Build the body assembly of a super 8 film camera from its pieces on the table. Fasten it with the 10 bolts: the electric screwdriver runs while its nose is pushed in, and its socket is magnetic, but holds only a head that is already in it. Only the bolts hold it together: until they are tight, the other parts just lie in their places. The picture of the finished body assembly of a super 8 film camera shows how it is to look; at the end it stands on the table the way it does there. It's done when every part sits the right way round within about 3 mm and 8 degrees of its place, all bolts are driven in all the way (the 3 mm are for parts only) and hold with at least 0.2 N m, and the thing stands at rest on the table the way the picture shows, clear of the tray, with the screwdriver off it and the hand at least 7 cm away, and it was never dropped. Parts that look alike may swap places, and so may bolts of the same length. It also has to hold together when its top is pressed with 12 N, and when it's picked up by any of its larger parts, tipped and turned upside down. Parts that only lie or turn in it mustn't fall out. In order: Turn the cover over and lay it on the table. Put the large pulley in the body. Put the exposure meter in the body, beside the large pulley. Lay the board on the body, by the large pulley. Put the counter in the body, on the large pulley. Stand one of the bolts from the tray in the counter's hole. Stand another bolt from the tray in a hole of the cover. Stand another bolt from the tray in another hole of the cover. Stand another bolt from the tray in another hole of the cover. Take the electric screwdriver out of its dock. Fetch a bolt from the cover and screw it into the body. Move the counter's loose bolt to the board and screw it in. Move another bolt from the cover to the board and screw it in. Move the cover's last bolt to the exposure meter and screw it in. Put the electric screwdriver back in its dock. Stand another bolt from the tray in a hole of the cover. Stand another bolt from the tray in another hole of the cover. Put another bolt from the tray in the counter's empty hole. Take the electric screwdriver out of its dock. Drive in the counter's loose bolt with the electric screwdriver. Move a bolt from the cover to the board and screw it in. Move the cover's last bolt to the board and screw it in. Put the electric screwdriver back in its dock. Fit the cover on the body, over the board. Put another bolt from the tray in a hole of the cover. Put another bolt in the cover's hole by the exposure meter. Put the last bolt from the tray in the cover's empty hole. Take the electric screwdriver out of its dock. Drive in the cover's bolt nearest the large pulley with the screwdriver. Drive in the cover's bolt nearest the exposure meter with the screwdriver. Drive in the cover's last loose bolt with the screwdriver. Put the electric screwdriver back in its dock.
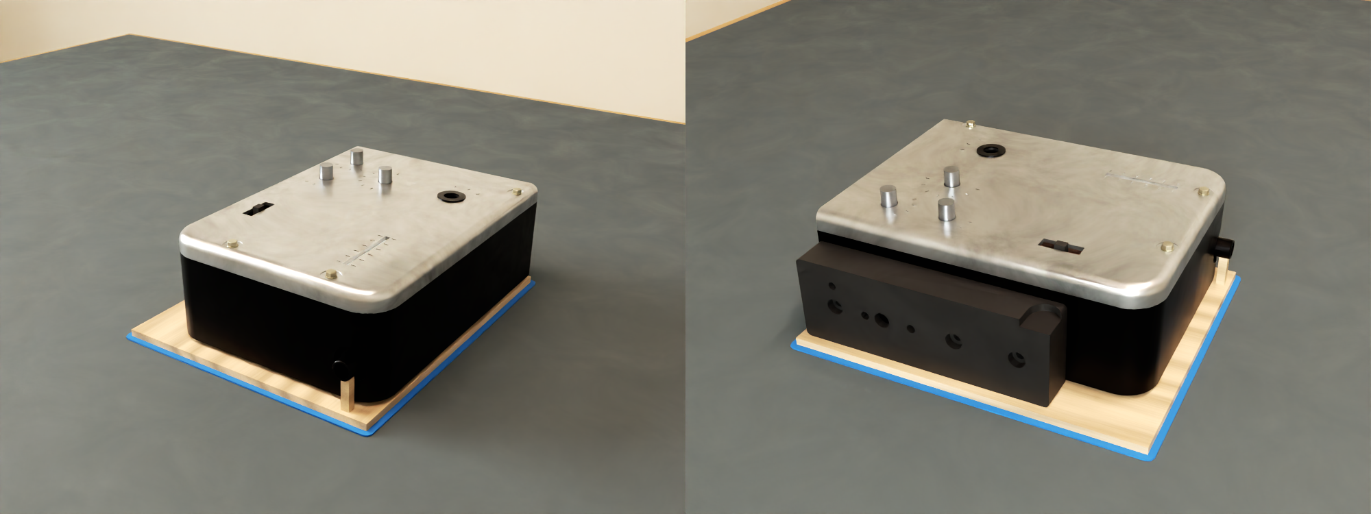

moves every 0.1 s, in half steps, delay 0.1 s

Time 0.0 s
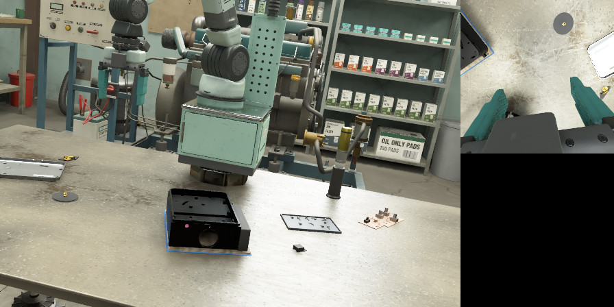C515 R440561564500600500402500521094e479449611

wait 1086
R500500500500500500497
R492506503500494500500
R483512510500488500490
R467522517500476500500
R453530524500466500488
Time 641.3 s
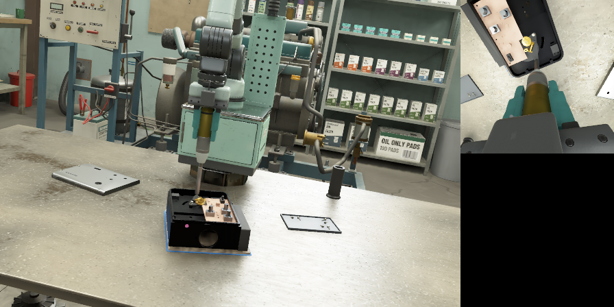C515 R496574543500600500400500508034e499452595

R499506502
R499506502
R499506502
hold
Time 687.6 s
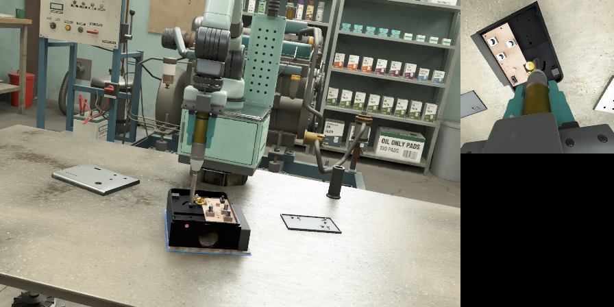C515 R494575527499600499400499507034e498458586

hold
hold
hold
hold
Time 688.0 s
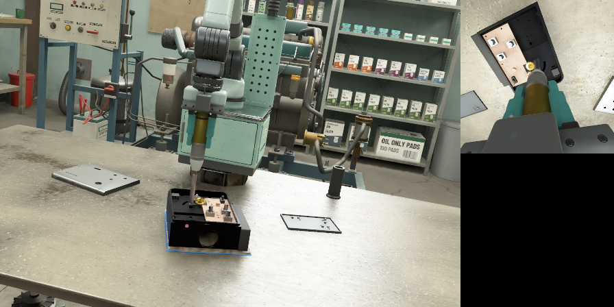C515 R494575527499600499400499507034e499458586

R504508502
hold
R501508503
hold
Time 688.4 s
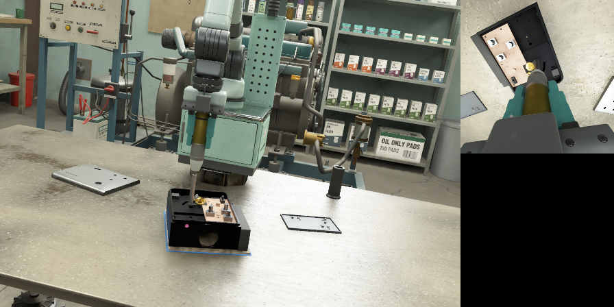C515 R494575528498600499400499507034e499458585

R502508501
hold
hold
R502500501501500498500
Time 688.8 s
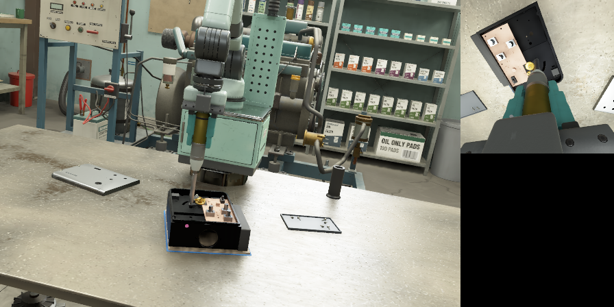C515 R494575527499600499400499507034e498458585

hold
hold
hold
R499504502
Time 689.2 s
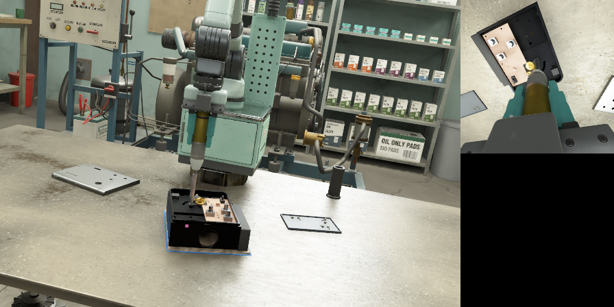C515 R494574527499600500400499507034e499458586

hold
hold
hold
hold
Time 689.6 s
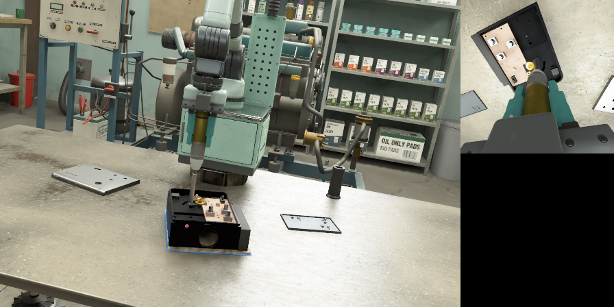C515 R494574527499600499400499507034e498458586

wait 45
R502504501
R503504503
hold
hold
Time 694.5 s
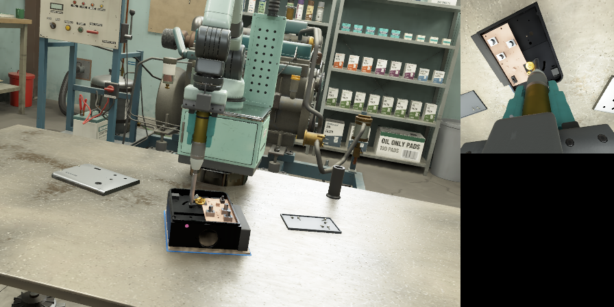C515 R494574528499600499400499507034e499458586

hold
hold
hold
hold
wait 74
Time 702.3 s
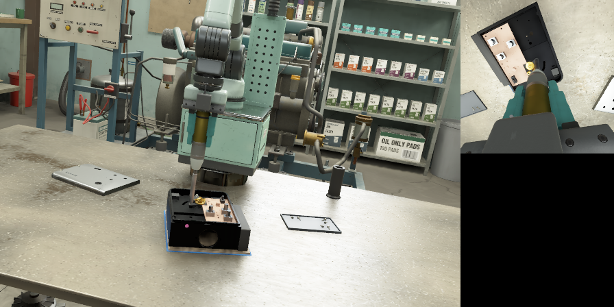C515 R494574528499600499400499507034e499458586

hold
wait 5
R502506501
hold
R501506503
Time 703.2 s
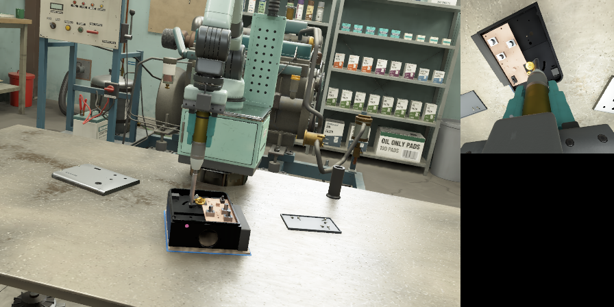C515 R494574527499600499400499507034e499458586

R501506503
R501508503
hold
hold
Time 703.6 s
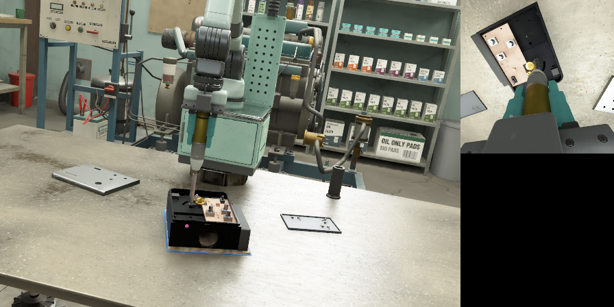C515 R494575528499600499400499507034e499458586

hold
hold
R500506504
hold
